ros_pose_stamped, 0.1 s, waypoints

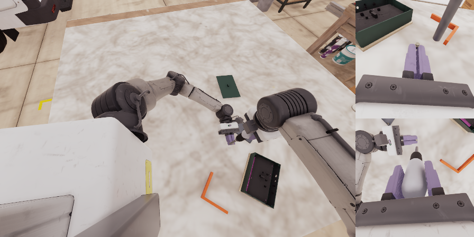R 445 163 1062, 20 2 -98, 10 -99 0, 34. L 465 173 834, -2 -99 -14, -100 2 0, 2. Base. Camera 167 60 1455, 5 42 -91, 99 -12 0
right_pose: {position: {x: 0.4453, y: 0.1630, z: 1.0621}, orientation: {x: -0.993, y: -0.052, z: -0.103, w: 0.005}}
right_gripper: {position: 0.0344}
left_pose: {position: {x: 0.4654, y: 0.1733, z: 0.8337}, orientation: {x: 0.528, y: -0.541, z: 0.457, w: 0.468}}
left_gripper: {position: 0.0019}
base: {forward: 0.0000, left: 0.0000, turn_left: 0.000}

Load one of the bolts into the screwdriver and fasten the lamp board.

right_pose: {position: {x: 0.4452, y: 0.1622, z: 1.0631}, orientation: {x: -0.995, y: 0.019, z: -0.103, w: -0.003}}
right_gripper: {position: 0.0135}
left_pose: {position: {x: 0.4656, y: 0.1735, z: 0.8338}, orientation: {x: 0.528, y: -0.541, z: 0.458, w: 0.468}}
left_gripper: {position: 0.0028}
base: {forward: 0.0004, left: -0.0003, turn_left: 0.001}
